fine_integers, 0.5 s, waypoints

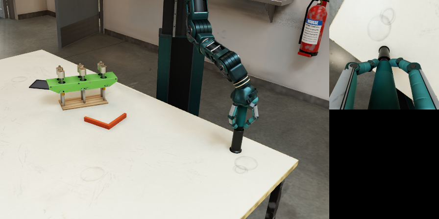R 473 204 880, 0 0 -100, -44 -90 0, 26, tips 0 -22 152, 19 11 152, -17 10 152. Base. Camera 1713 -118 1572, -89 2 -46, 0 100 5
47275,20427,88005,-30607,7075,24,2612,0,-2209,15216,1915,1106,15209,-1721,993,15164,0,0,0

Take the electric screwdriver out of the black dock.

47329,20431,91745,-30715,6951,73,2368,0,1244,13042,-2085,-1394,11809,2044,-1186,11879,30,0,8
